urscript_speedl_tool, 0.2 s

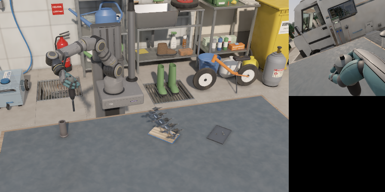R -329 746 1334, 88 46 -14, -20 10 -97, 0, tips 13 29 103, 17 43 104, 3 40 103. Base. Camera 1843, 1 52 86, 100 -1 0

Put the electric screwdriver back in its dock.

speedl(in_tool([-0.001, 0.000, -0.002, 0.00, 0.00, 0.00]), a=5)
rq_move(255)
set_thumb([0.000, 0.000, 0.000])
set_index([0.000, 0.000, 0.000])
set_middle([0.000, 0.000, 0.000])
set_base([-0.077, -0.192, 0.01])
